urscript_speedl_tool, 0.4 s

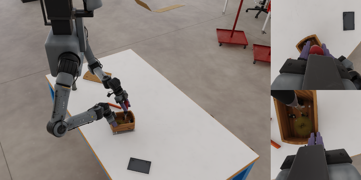R -113 1409 1289, 35 93 14, 35 0 -93, 8. L -27 1292 1346, 43 88 -21, -45 1 -89, 39. Base. Camera 2277, 2 64 77, 100 -3 0

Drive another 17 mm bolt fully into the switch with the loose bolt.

speedl(in_tool([0.000, 0.000, 0.000, 0.00, 0.00, 0.00]), a=5) # right
rq_move(231) # right
speedl(in_tool([-0.001, 0.000, 0.002, 0.00, 0.00, 0.00]), a=5) # left
rq_move(254) # left
set_base([0.000, 0.000, 0.000])
